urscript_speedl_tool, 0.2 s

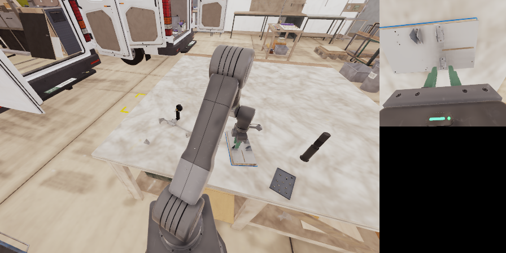R 278 664 558, 0 100 0, -4 0 -100, 28. Base. Camera 736, 0 68 73, 100 0 0

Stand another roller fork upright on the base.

speedl(in_tool([-0.003, 0.000, -0.005, 0.00, 0.00, 0.00]), a=5)
rq_move(190)
set_base([0.000, 0.000, 0.00])
